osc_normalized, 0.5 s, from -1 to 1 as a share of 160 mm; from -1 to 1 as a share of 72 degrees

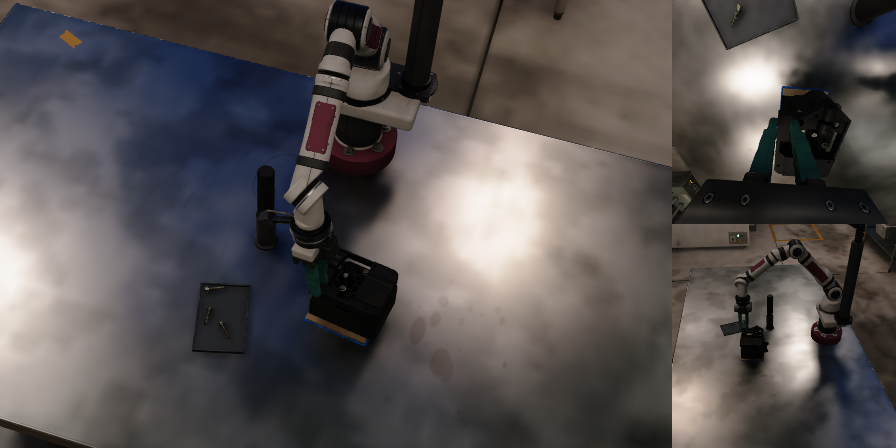R 449 49 127, 2 14 -99, -99 15 0, 18. Camera 1371 277 1568, -59 -13 -80, -29 96 5

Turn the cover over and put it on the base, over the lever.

[0.001, 0.005, -0.018, 0.004, 0.007, 0.007, 1.00]
